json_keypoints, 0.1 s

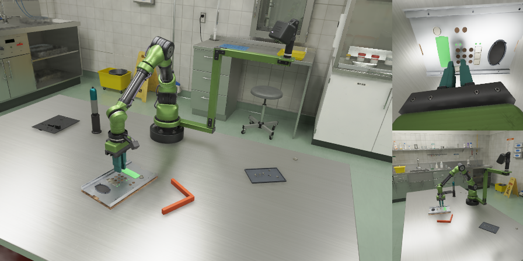R 404 7 49, -1 0 -100, 100 -7 -1, 16. Camera 1200 601 703, -84 -31 -44, -38 92 7
{"arm": {"points": [405.6, 7.0, 169.5, 386.7, 8.4, 49.6, 422.3, 6.0, 49.3]}}

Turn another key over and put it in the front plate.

{"arm": {"points": [406.7, 11.8, 159.5, 391.1, 15.1, 39.4, 423.1, 8.6, 39.5]}}
